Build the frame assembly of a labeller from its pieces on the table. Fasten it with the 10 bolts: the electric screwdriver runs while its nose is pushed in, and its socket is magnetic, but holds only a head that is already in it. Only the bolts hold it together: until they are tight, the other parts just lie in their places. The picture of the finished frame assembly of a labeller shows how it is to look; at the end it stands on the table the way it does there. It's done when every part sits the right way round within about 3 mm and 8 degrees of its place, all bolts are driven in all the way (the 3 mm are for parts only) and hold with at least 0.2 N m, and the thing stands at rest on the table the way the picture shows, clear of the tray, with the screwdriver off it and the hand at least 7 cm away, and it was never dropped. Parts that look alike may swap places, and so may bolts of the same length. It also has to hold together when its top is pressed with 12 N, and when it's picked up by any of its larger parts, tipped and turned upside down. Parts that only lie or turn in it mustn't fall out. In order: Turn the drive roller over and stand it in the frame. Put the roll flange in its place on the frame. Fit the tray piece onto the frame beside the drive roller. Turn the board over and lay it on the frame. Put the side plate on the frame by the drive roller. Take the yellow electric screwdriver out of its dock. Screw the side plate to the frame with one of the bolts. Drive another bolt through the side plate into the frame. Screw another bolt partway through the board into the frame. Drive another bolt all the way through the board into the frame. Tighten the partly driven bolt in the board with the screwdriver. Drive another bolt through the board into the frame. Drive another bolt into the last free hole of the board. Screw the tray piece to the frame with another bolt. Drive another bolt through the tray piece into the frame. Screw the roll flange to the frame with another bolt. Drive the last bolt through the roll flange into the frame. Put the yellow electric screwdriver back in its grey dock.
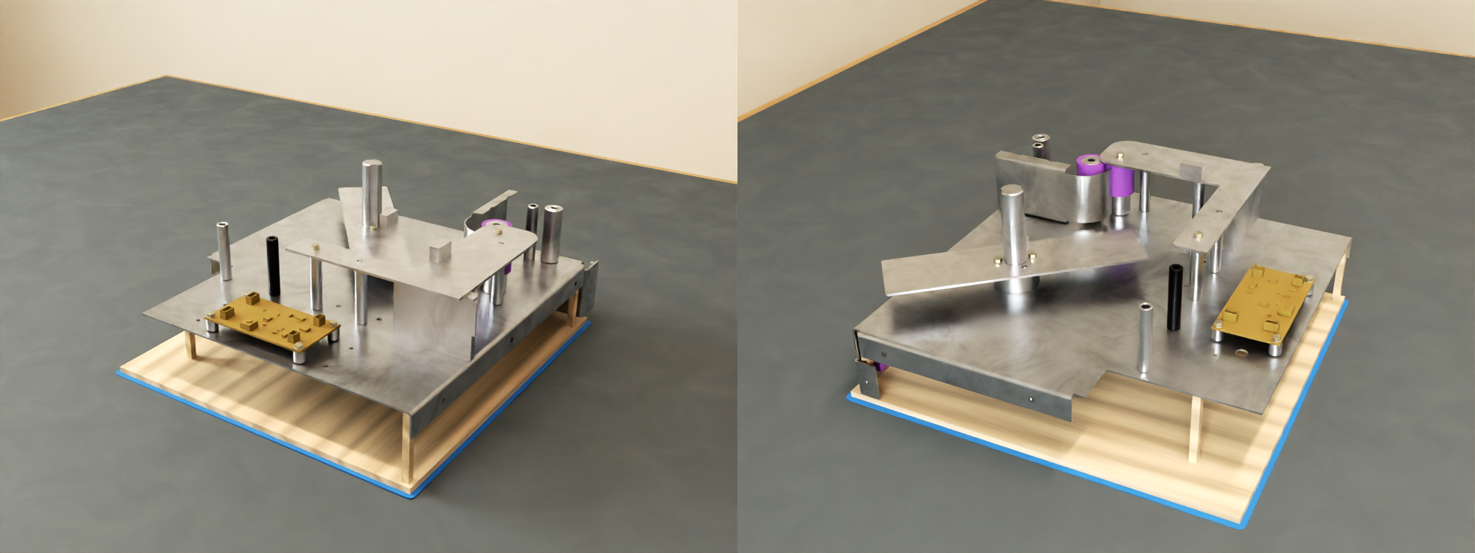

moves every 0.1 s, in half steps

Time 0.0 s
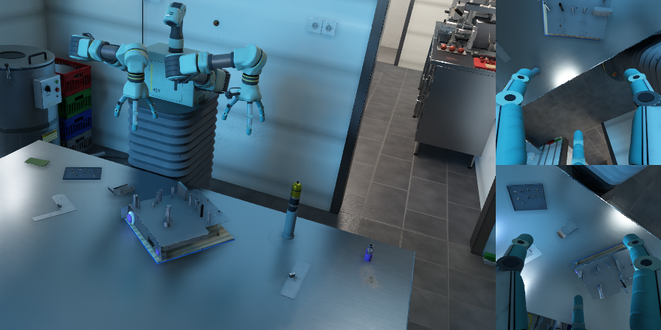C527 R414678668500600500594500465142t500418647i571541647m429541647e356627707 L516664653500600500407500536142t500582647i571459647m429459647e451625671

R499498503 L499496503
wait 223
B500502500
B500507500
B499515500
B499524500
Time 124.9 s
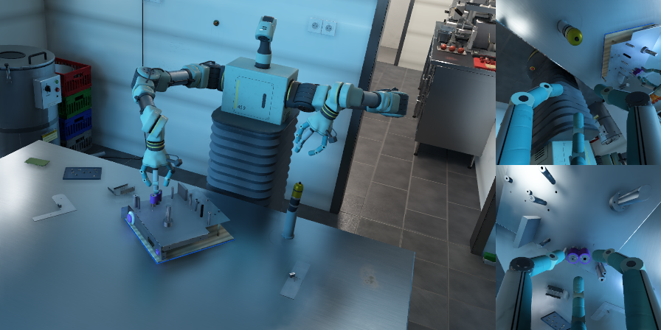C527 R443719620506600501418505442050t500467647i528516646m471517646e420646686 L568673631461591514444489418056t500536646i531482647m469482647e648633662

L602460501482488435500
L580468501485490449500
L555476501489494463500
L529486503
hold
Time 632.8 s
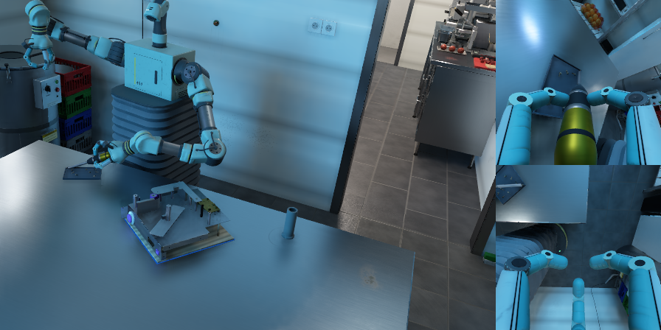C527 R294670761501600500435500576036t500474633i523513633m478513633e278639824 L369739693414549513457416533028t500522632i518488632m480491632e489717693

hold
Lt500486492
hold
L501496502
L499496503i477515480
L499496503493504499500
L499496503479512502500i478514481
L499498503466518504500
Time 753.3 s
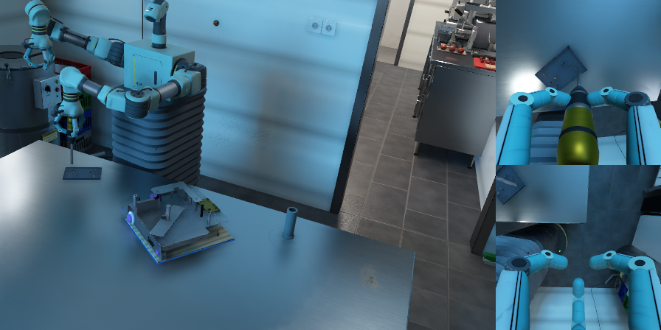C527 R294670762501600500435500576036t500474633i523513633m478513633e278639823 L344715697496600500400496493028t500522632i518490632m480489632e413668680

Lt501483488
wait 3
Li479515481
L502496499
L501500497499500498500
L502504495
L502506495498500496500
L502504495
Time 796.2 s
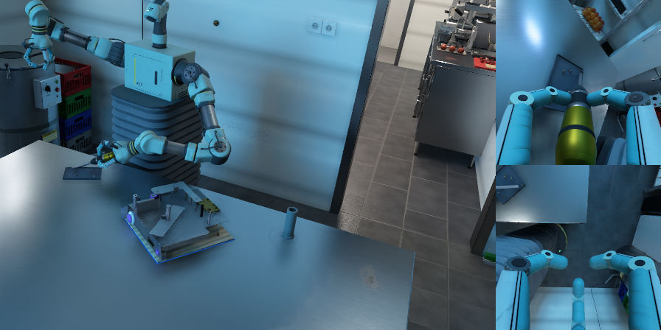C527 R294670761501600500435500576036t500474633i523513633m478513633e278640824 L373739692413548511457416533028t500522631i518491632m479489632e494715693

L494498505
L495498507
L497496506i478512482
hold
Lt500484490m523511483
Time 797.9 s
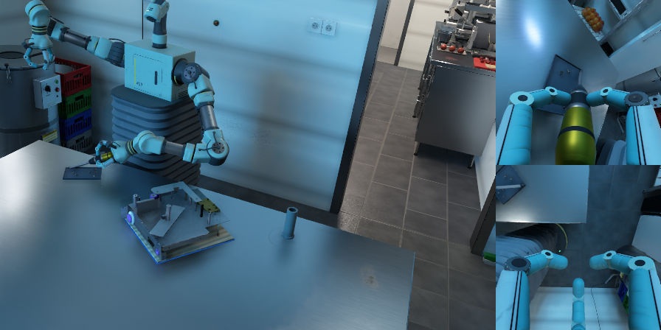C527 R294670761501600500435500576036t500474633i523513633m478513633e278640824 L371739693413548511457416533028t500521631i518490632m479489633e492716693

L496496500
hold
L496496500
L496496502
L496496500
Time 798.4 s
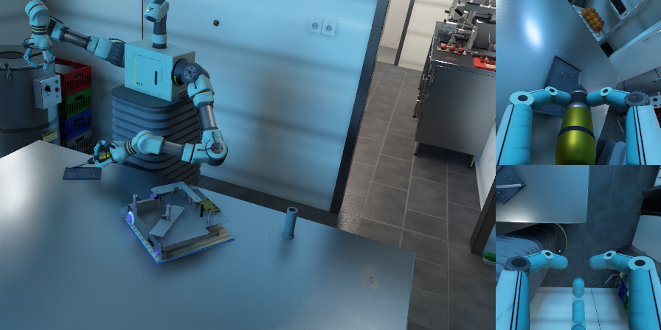C527 R294670761501600500435500576036t500474633i523513633m478513633e278640824 L370739693413548511457416533028t500521631i518490632m479489633e491717693

hold
L498496501
L496496502
L496496502
L496496502t500485490
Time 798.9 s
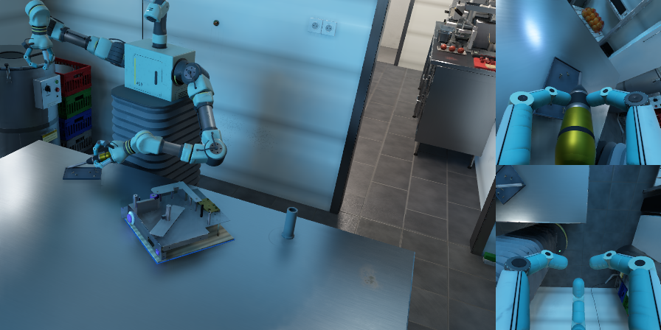C527 R294670761501600500435500576036t500474633i523513633m478513633e278640824 L369739693413548511457416533028t500521631i518490632m479489633e490717693

L504496503
hold
hold
Lm524511482
hold
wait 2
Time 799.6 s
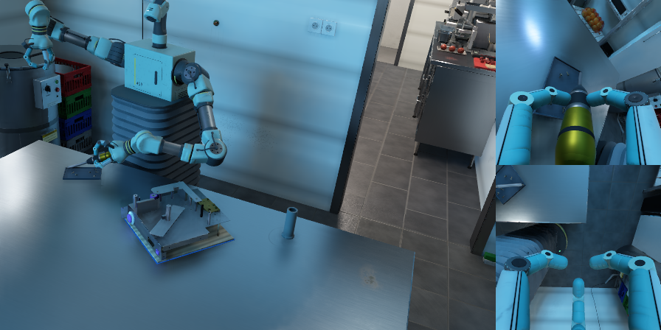C527 R294670761501600500435500576036t500474633i523513633m478513633e278640824 L369739693413548511457416533028t500521631i518490632m479489633e490717693

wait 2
L501498502500502500500
L498498501
L498498501496504500500
L499496503483510502500
L499496503471516504500
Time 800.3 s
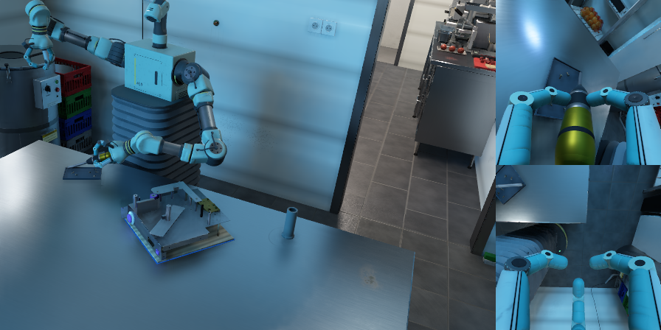C527 R295670761500600500435500576036t500474633i523513633m478513633e278640824 L369739692413548511458417536028t500521631i518490632m479489633e490716692

L500496504461522507500
L499496503458524506500
L500498504458524506500
L499498503458524506500
L500498504456524507500
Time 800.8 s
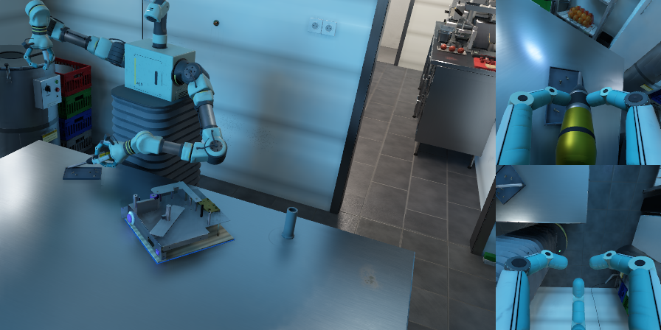C527 R295670761501600500435500576036t500474633i523513633m478513633e278640824 L369739693413547511471432567028t500521631i518490632m479489633e491713690

L499498503456524507500m524511481
L500498504458524506500
L499496503458524506500t500485491
L500498504458524506500
L500498504458524506500
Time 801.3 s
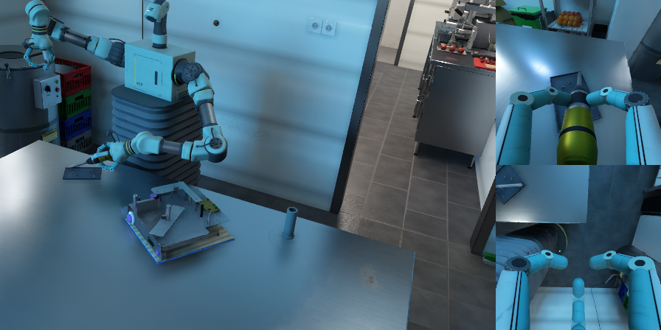C527 R295670761501600500435500576036t500474633i523513633m478513633e278640824 L369739693412546511487455589028t500521631i518490632m479489633e491709687

L500498504458524506500
L499498503458522506500t500485490
L499498503458524506500
L499498503456524507500
L499498503456524507500
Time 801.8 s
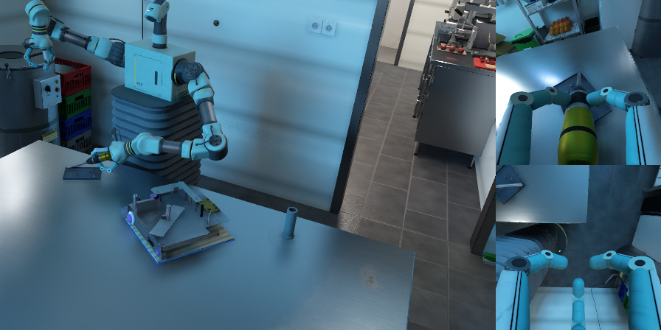C527 R295670761500600500435500576036t500474633i523513633m478513633e278640824 L369739693411545511505485599028t500522631i518490632m479489633e491706685

L500500504458524506500e492476481
L500500504458524506500
L500498504458524506500i479512483
L499498503456524507500
L499498503460520505500
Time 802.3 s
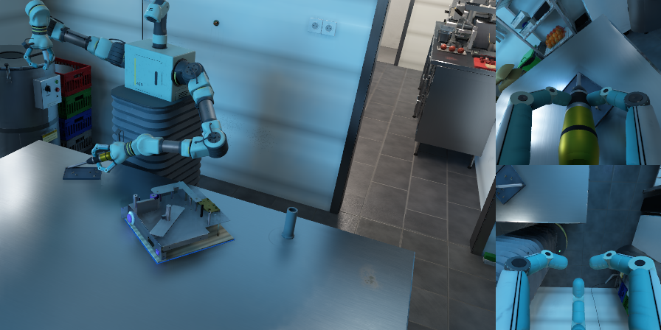C527 R295670761501600500435500576036t500474633i523513633m478513633e278640823 L369739693411544512521516596028t500522632i518491632m479489632e491701682

L502498504474514502500
L504498503
L508498503
L512496501
L516494501e507484496
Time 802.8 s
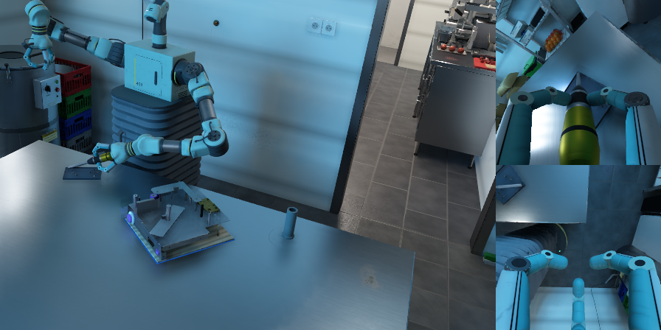C527 R294670761501600500435500576036t500474633i523513633m478513633e278640824 L370739693411544513525524594028t500522632i518491632m479489632e491699681

L516492501500500500500
L515488499502498499500
L513484500510494497500
L512484498527486495500
L512486498544478493500
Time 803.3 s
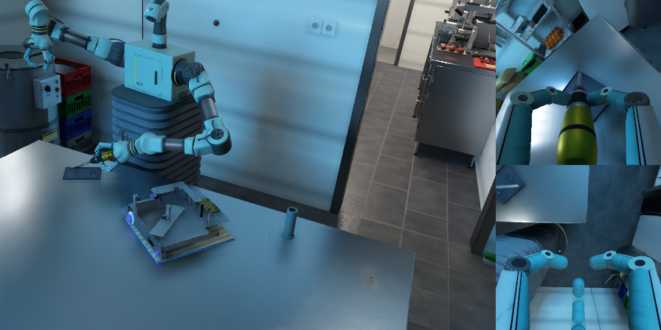C527 R294670761501600500435500576036t500474633i523513633m478513633e278640824 L372737693411545512523518596028t500522632i519491632m479489632e494698681

L512490496556470491500
L512490496562466490500
L512490496565464491500
L512492496563464492500
L510492497554470492500
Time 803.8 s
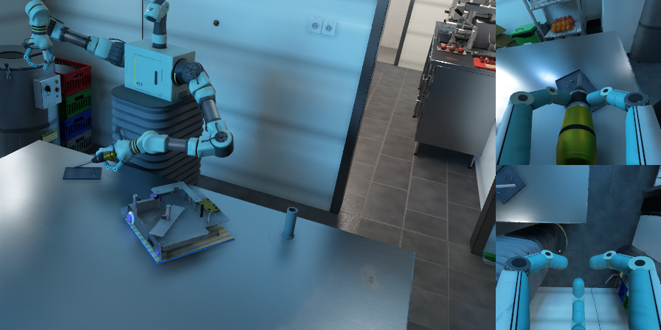C527 R294670761501600500435500576036t500474633i523513633m478513633e278640824 L375736692412546511496470595028t500522632i519491632m479489632e497702685

L508494498539478493500
L504494500523488497500
hold
hold
hold
hold
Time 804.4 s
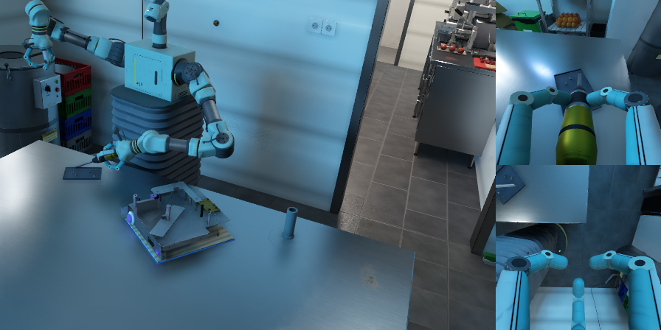C527 R294670761501600500435500576036t500474633i523513633m478513633e278640824 L375736691412546511489457590028t500522631i519491632m479489632e498703686

hold
hold
hold
hold
hold
hold
hold
Li478511482
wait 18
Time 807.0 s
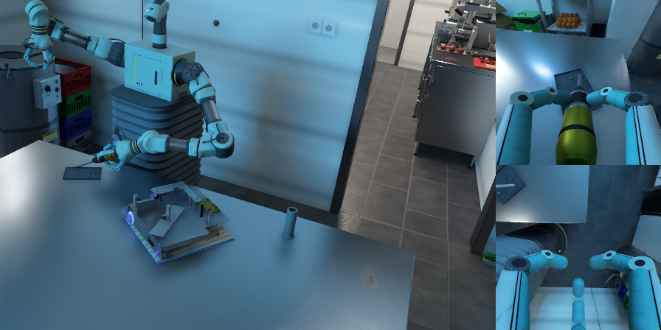C527 R294670761501600500435500576036t500474633i523513633m478513633e278640824 L375736691412546511489457590028t500522631i519491632m479489632e498703686

hold
hold
hold
hold
hold
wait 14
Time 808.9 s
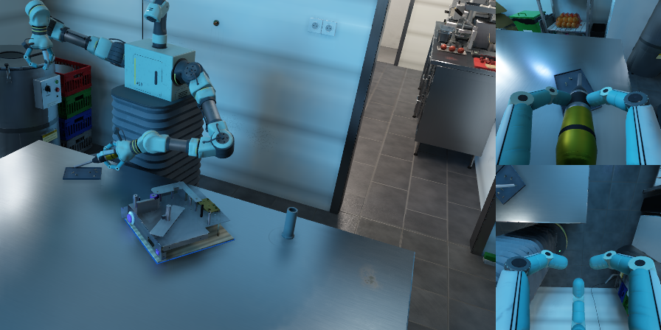C527 R294670761501600500435500576036t500474633i523513633m478513633e278640824 L375736691412546511489457590028t500522631i519491632m479489632e498703686

hold
L499486503500500496500
L495472503499500489500
L499448498499498480500
L511430492503494471500
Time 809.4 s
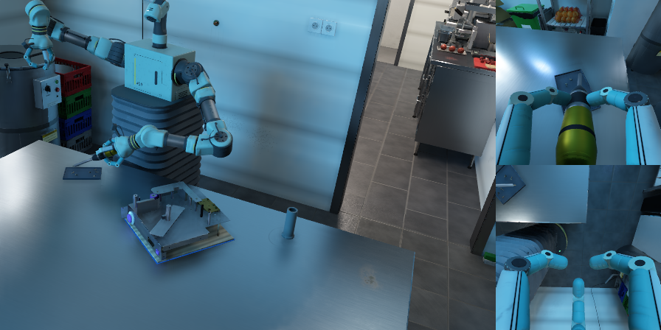C527 R294670761501600500435500576036t500474633i523513633m478513633e278640824 L375731691415552510485458590028t500522631i519491632m479489632e496701684

L541424479509488466500e499422460
L571428467518480466500
L595438457524476467500
L606442453527472470500
L612444450527470470500
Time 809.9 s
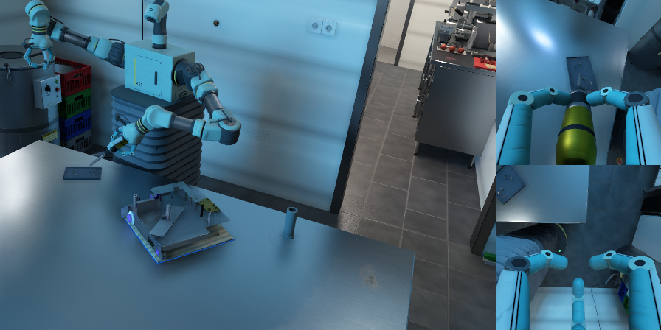C527 R294670761501600500435500576036t500474633i523513633m478513633e278640824 L391718683429570507462453579028t500521631i519491632m479489632e502685680

L614444449527468470500
L613446448525468471500i478510482m524511481
L610444447525466471500
L610446447523466470500
L609444450521464471500
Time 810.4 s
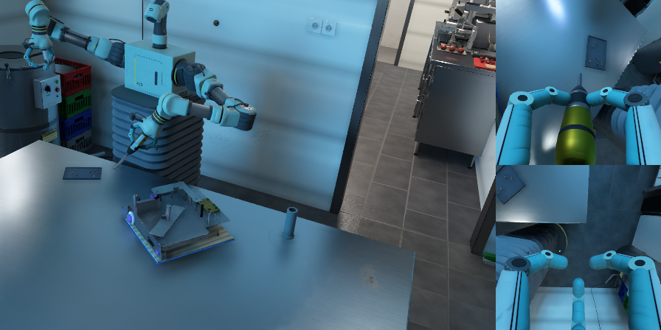C527 R295670761501600500435500576036t500474633i523513633m478513633e278640824 L415708672444583506434451558028t500521631i519490632m479489632e515671684

L611446449518464470500
L611446449518462470500
L610446447516462471500
L610444447516460471500
L610444447515460472500
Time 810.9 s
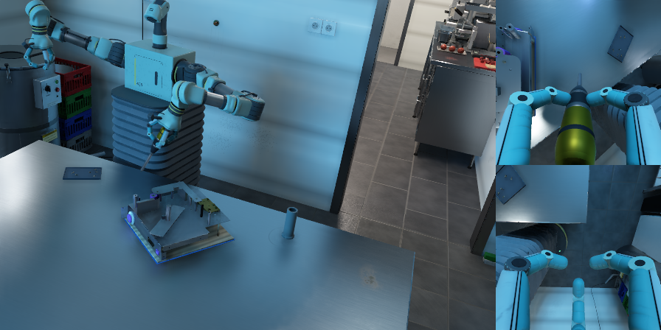C527 R295670761500600500435500576036t500474633i523513633m478513633e278640823 L438697661461592504413462531028t500521631i519490632m479489632e521662689

L610446447512460471500
L611448449509460470500
L613452448507458471500
L614462447507456469500
L616476446505454470500
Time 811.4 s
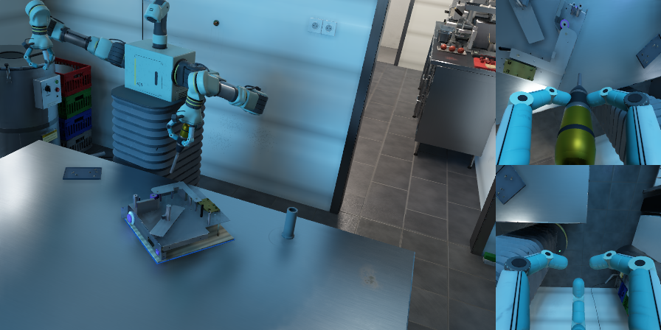C527 R295670761500600500435500576036t500474633i523513633m478513633e278640823 L462688649480598501402480500028t500521631i519490632m480489632e524657691

L616490446505454470500
L614502447502456470500
L605522450499458473500
L594540455498464474500
L571546467499472480500
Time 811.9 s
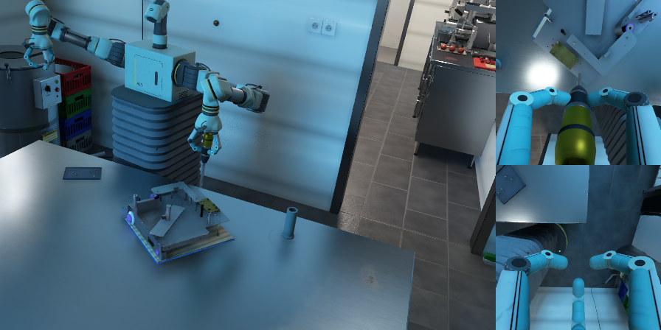C527 R295670761500600500435500576036t500474633i523513633m478513633e278640823 L483691639497600499404497473028t500521631i518490632m480489632e525655693

L548540479498482488500
L524524490498490492500
L511510499498496496500
L503500501
hold
hold
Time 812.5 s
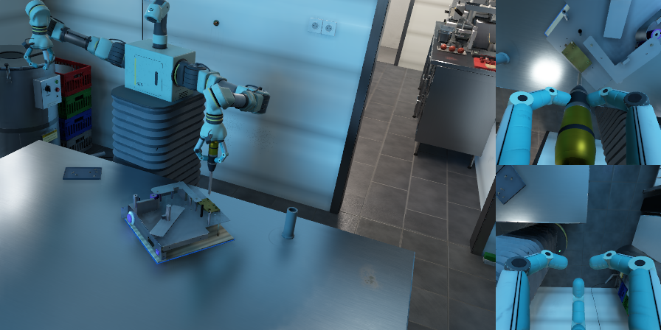C527 R295670761500600500435500576036t500474633i523513633m478513633e278640823 L489697636503600498406503465028t500521631i518490632m480489632e526656693

hold
hold
hold
hold
hold
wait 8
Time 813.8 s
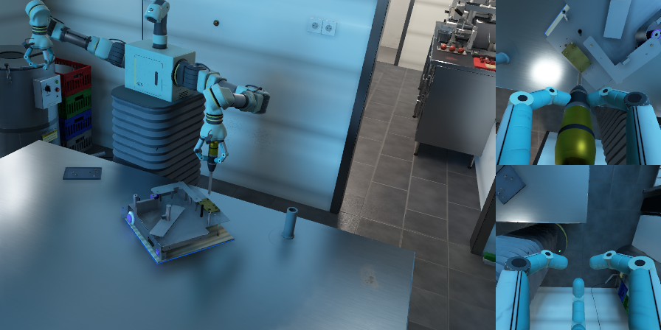C527 R295670761500600500435500576036t500474633i523513633m478513633e278640823 L489697636503600498406503465028t500521631i518490632m480489632e526656693

hold
hold
Li477511482
hold
hold
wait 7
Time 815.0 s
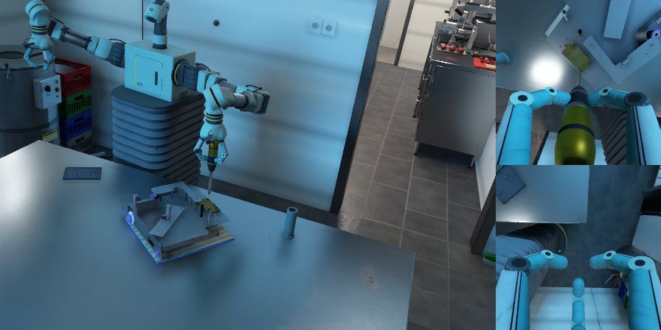C527 R295670761500600500435500576036t500474633i523513633m478513633e278640823 L489697636503600498406503465028t500521631i518490632m480489632e526656693

hold
hold
hold
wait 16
L499496503
L496498502
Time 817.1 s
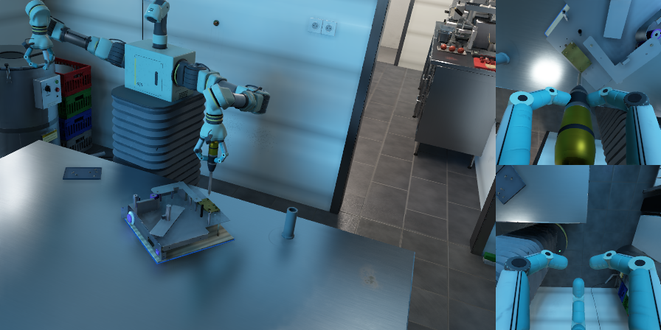C527 R295670761500600500435500576036t500474633i523513633m478513633e278640823 L489697636503600498406503465028t500521631i518490632m480489632e526656693

L496502500
L495506498501500502500
L495506498i477511481
hold
hold
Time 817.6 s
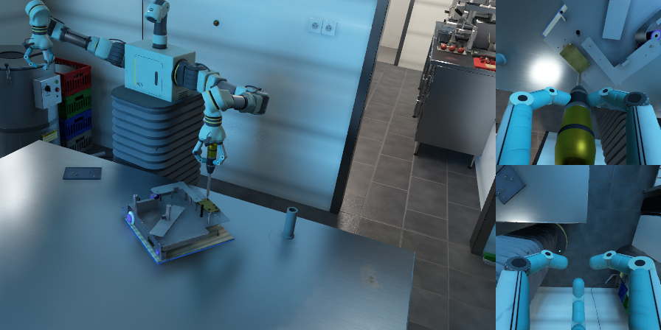C527 R295670761500600500435500576036t500474633i523513633m478513633e278640823 L488699635503600499406502465028t500521631i518490632m480489632e525657693

Lm524510481
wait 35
L501496502
L501498502
L501500502
L501502502
L499504503
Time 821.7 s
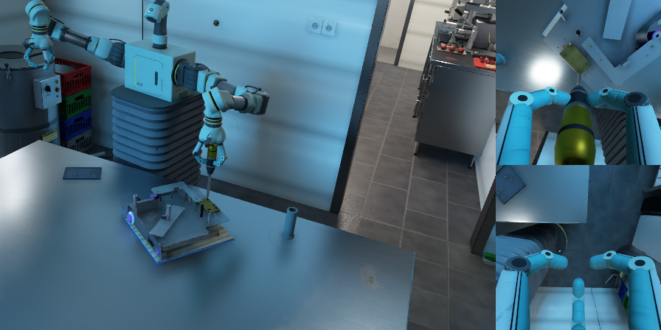C527 R295670761500600500435500576036t500474633i523513633m478513633e278640823 L489700635502600499406502465028t500521631i518490632m480489632e525657693

L499504503
L499504503
L500504504
L500504504
L499504503
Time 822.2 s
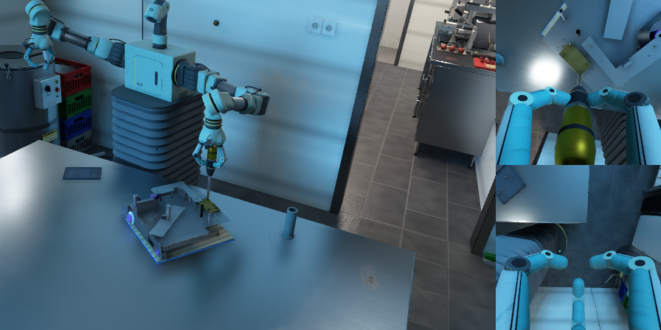C527 R295670761500600500435500576036t500474633i523513633m478513633e278640823 L489701635503600499406502465028t500521631i519490632m480489632e526658693

L499506503
L501496502
L501494502
hold
hold
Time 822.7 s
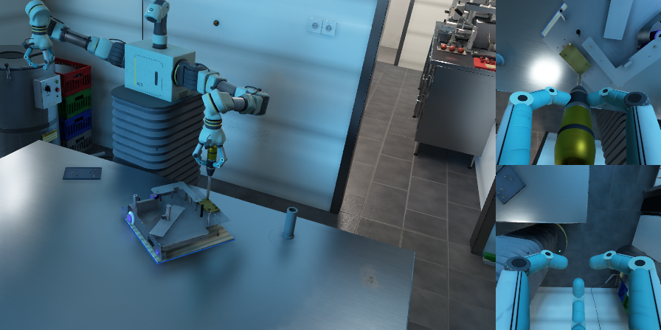C527 R295670761500600500435500576036t500474633i523513633m478513633e278640823 L489701635503600499406502465028t500521631i519490632m480489632e526658693

hold
Lm524510482
hold
hold
Lt500486491
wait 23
Li477511480
hold
hold
hold
hold
L499498503
L499506503
L499516503
L499526503
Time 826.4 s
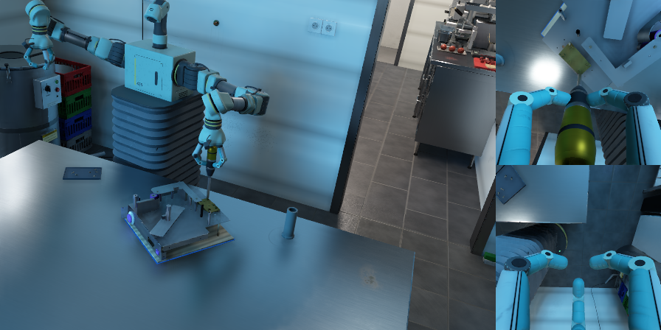C527 R295670761500600500435500576036t500474633i523513633m478513633e278640823 L488702635502600499406502465028t500521631i519490632m480489632e526658693

L501528502
L503528501i477511482
L504530500i478512483m523513483
Lt500486492i478512484
L506530499
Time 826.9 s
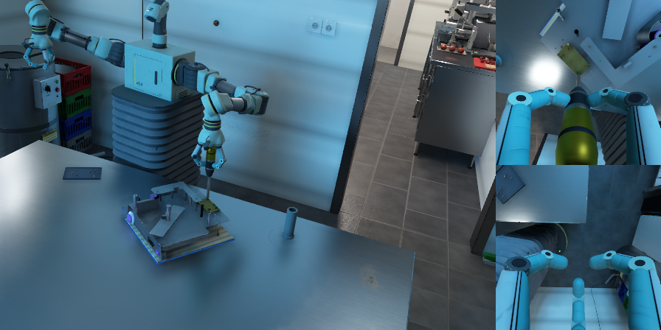C527 R294670762501600500435501576036t500474633i523513633m478513633e278640823 L488703635502600498406501465028t500521630i519489630m479488630e526659693

L507530501
L507532501
Lm523513485
L507530501
hold
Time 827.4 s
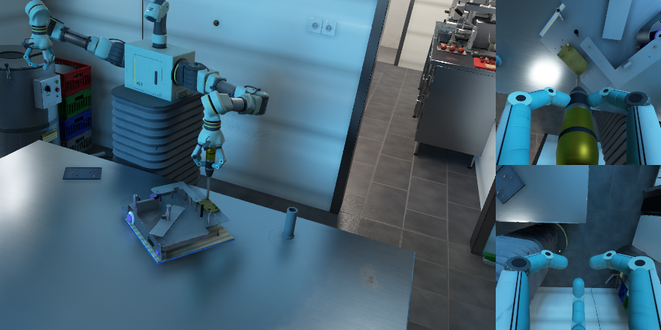C527 R294670762501600500435500576036t500474633i523513633m478513633e278640823 L488703635502600498406501465029t500521630i519490630m479489630e526659693

Li479512485
L507530501
hold
L507530501
hold
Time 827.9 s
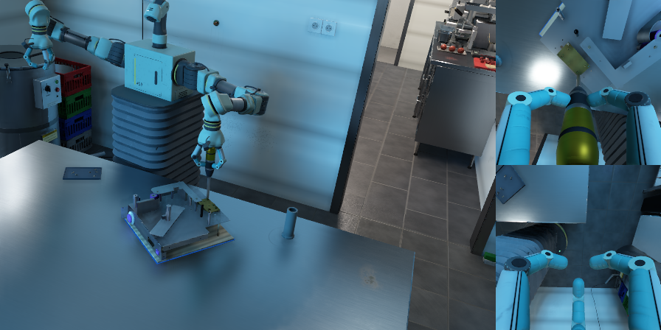C527 R294670762501600500435500576036t500474633i523513633m478513633e278640823 L488703635502600498406501465029t500522630i519490630m479489630e526659693

hold
L507532501
hold
L507530501
hold
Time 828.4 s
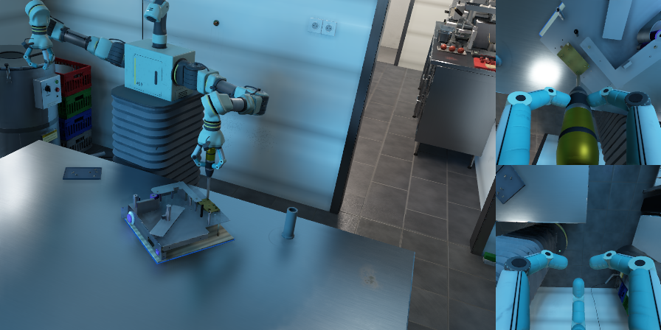C527 R294670762501600500435500576036t500474633i523513633m478513633e278640823 L488704635502600498406501465029t500522630i519490630m479489630e526659693

hold
L507530501
hold
L507530501
hold
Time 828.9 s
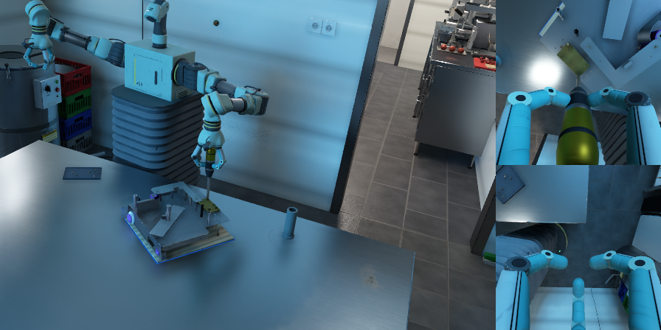C527 R294670762501600500435500576036t500474633i523513633m478513633e278640823 L488704635502600498406501465029t500522630i519490630m479489630e526659693

L507532501
hold
L507530501
hold
hold
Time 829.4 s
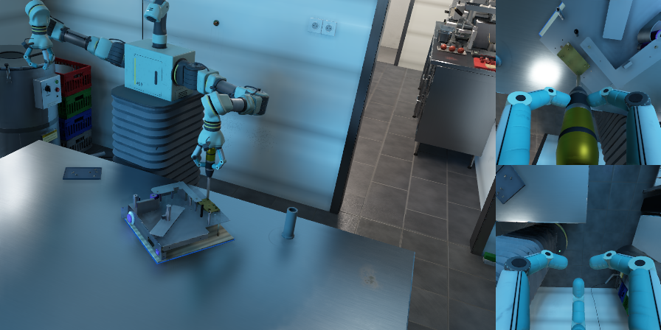C527 R294670762501600500435500576036t500474633i523513633m478513633e278640823 L488704635502600498406501465029t500522630i519490630m479489630e526659693

hold
L507530501
hold
L505532502
hold
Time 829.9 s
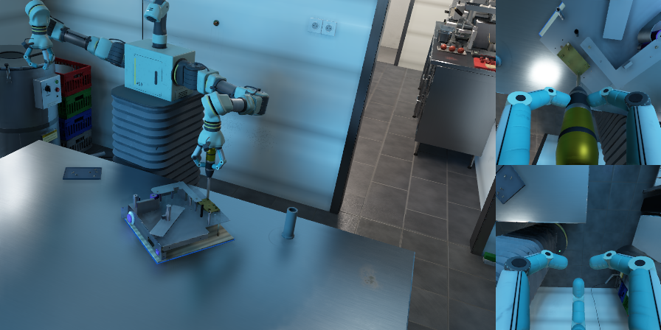C527 R294670762501600500435500576036t500474633i523513633m478513633e278640823 L488704635502600498406501465029t500522630i519490630m479489630e526659693

hold
L507530501
hold
Li479512486
hold
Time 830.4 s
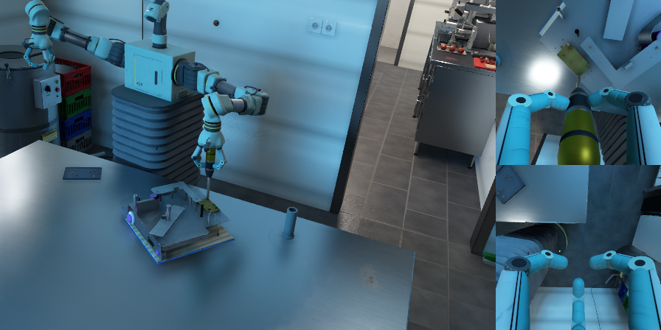C527 R294670762501600500435500576036t500474633i523513633m478513633e278640823 L488704635502600498407501464030t500522630i514485628m475494630e526659693

Le499520498
hold
hold
L506522499m520492492
L506526499
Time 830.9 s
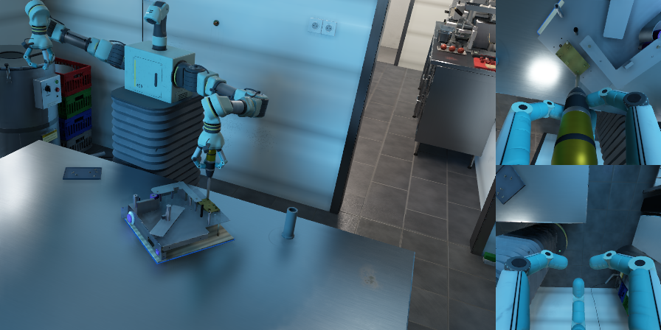C527 R294670762501600500435500576036t500474633i523513633m478513633e278640823 L488705636501600499407501464027t500520631i504476627m481508626e526661693

L508528498
L508530498t500487491
L508530498
hold
hold
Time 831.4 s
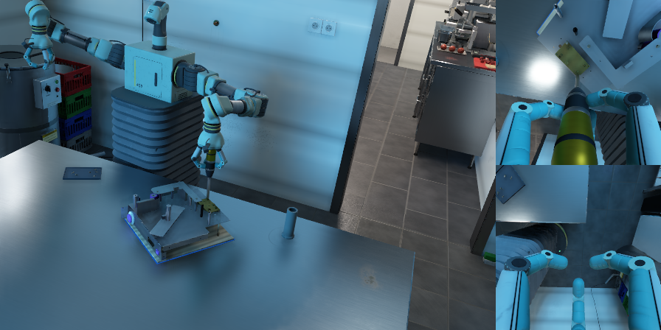C527 R294670762501600500435500576036t500474633i523513633m478513633e278640823 L487705636501600499406501465027t500520630i504476627m481508626e526661693

hold
hold
hold
hold
hold
